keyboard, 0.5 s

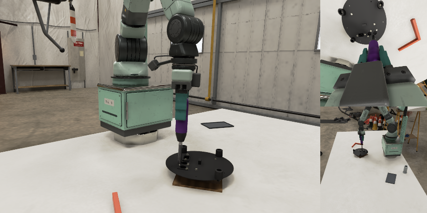R 62 140 628, -1 100 0, -21 0 -98, 33. Camera 1091, 0 19 98, 100 -2 0

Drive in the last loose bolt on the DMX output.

> a1 f1 w1 x33
